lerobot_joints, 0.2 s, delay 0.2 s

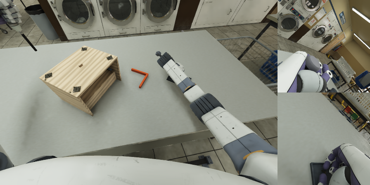R joints 53 5 -44 50 -7 -89 86, 717 -198 1, 7 -11 -99, 53 -84 12, 3, tips 17 34 106, 18 60 108, 7 43 74, -10 40 66, -21 39 59. L joints 62 60 -18 46 137 -92 18, 560 486 432, -13 -99 -1, -99 13 -5, 0, tips 34 -65 102, 20 -40 66, 5 -39 66, -9 -34 62, -22 -32 59. Torso joints 642. Base. Camera 123 7 583, 58 5 -81, 9 -100 0
{"right_j1.pos": 52.9, "right_j2.pos": 5.0, "right_j3.pos": -44.1, "right_j4.pos": 50.4, "right_j5.pos": -7.5, "right_j6.pos": -88.8, "right_j7.pos": 86.2, "right_grip.pos": 3, "right_thumb_x.pos": 17.2, "right_thumb_y.pos": 34.0, "right_thumb_z.pos": 106.3, "right_index_x.pos": 18.0, "right_index_y.pos": 60.1, "right_index_z.pos": 108.3, "right_middle_x.pos": 6.5, "right_middle_y.pos": 43.3, "right_middle_z.pos": 74.2, "right_ring_x.pos": -9.5, "right_ring_y.pos": 40.2, "right_ring_z.pos": 65.7, "right_little_x.pos": -20.9, "right_little_y.pos": 38.7, "right_little_z.pos": 59.3, "left_j1.pos": 61.8, "left_j2.pos": 60.5, "left_j3.pos": -18.0, "left_j4.pos": 45.5, "left_j5.pos": 137.3, "left_j6.pos": -91.8, "left_j7.pos": 17.5, "left_grip.pos": 0, "left_thumb_x.pos": 34.3, "left_thumb_y.pos": -65.5, "left_thumb_z.pos": 101.8, "left_index_x.pos": 19.9, "left_index_y.pos": -40.4, "left_index_z.pos": 65.7, "left_middle_x.pos": 5.2, "left_middle_y.pos": -39.0, "left_middle_z.pos": 65.8, "left_ring_x.pos": -9.0, "left_ring_y.pos": -34.2, "left_ring_z.pos": 61.7, "left_little_x.pos": -22.2, "left_little_y.pos": -32.4, "left_little_z.pos": 58.7, "t1.pos": 642.0, "forward.pos": 0.0, "left.pos": 0.0, "turn_left.pos": 0.0}

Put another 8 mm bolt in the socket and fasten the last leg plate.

{"right_j1.pos": 52.9, "right_j2.pos": 4.8, "right_j3.pos": -44.1, "right_j4.pos": 48.9, "right_j5.pos": -7.6, "right_j6.pos": -87.5, "right_j7.pos": 86.5, "right_grip.pos": 2, "right_thumb_x.pos": 17.0, "right_thumb_y.pos": 34.4, "right_thumb_z.pos": 106.8, "right_index_x.pos": 18.0, "right_index_y.pos": 58.1, "right_index_z.pos": 107.3, "right_middle_x.pos": 5.7, "right_middle_y.pos": 43.3, "right_middle_z.pos": 74.4, "right_ring_x.pos": -9.6, "right_ring_y.pos": 40.3, "right_ring_z.pos": 65.6, "right_little_x.pos": -20.7, "right_little_y.pos": 38.6, "right_little_z.pos": 59.4, "left_j1.pos": 62.1, "left_j2.pos": 60.4, "left_j3.pos": -18.2, "left_j4.pos": 45.5, "left_j5.pos": 137.0, "left_j6.pos": -91.9, "left_j7.pos": 17.5, "left_grip.pos": 0, "left_thumb_x.pos": 33.7, "left_thumb_y.pos": -67.1, "left_thumb_z.pos": 100.6, "left_index_x.pos": 21.1, "left_index_y.pos": -47.2, "left_index_z.pos": 56.5, "left_middle_x.pos": 5.0, "left_middle_y.pos": -46.0, "left_middle_z.pos": 56.7, "left_ring_x.pos": -11.0, "left_ring_y.pos": -43.2, "left_ring_z.pos": 53.7, "left_little_x.pos": -22.1, "left_little_y.pos": -40.4, "left_little_z.pos": 49.6, "t1.pos": 642.0, "forward.pos": 0.0, "left.pos": 0.0, "turn_left.pos": 0.0}
